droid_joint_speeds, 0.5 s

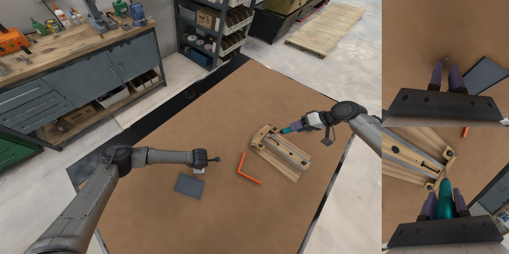R joints 66 70 -74 75 107 -72 0, 537 -513 224, 15 39 -91, -3 92 39, 34. L joints 59 11 -101 92 -122 77 -1, 390 -38 27, 0 0 -100, -100 0 0, 18. Torso joints 391. Base. Head 0 60. Camera 227 0 764, 50 0 -87, 0 -100 0

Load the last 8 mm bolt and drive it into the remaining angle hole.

[0.00, 0.00, 0.00, 0.00, 0.00, 0.00, 0.00, 1.00, -0.01, -0.01, -0.01, -0.04, -0.01, -0.02, -0.02, 0.84, 0.000, 0.000, 0.000, 0.000, 0.00, 0.00]
